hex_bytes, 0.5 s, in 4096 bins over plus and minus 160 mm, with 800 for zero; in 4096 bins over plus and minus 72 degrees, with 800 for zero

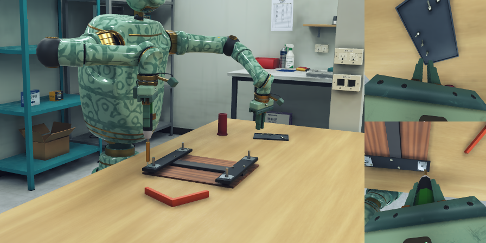R -104 328 1605, 0 100 0, -10 0 -99, 30. L 347 461 2205, -1 98 18, -73 12 -68, 12. Base. Camera 502, 0 20 98, 100 -2 0

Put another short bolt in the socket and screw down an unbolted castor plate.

8087F7842800800800FED800800800800800800E46800800800
